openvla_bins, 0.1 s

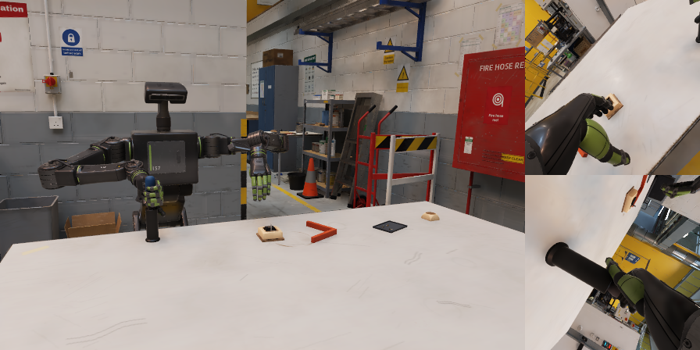R -381 99 1232, -10 46 -88, 99 11 -6, 0, tips 67 96 77, 21 54 95, 5 45 89, -11 42 83, -29 51 80. L -26 72 1449, 0 98 19, -10 -19 98, 85, tips 15 3 125, 21 -97 125, 4 -97 125, -12 -98 122, -28 -97 106. Base. Camera 468, 1 -98 -19

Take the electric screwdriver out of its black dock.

128 125 127 128 128 128 0 128 128 128 128 128 128 128 128 128 128 128 128 128 128 128 128 128 128 128 128 128 227 128 128 128 128 128 128 128 128 128 128 128 128 128 128 128 128 128 128
